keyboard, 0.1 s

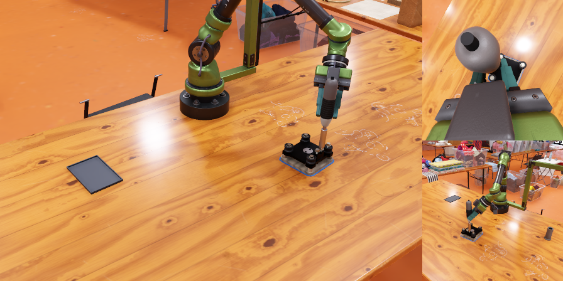R 320 649 1150, -18 77 -62, -96 0 27, 33. Camera 815, 1 54 84, 100 -1 0

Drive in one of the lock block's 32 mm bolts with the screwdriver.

> f1 w1 x33
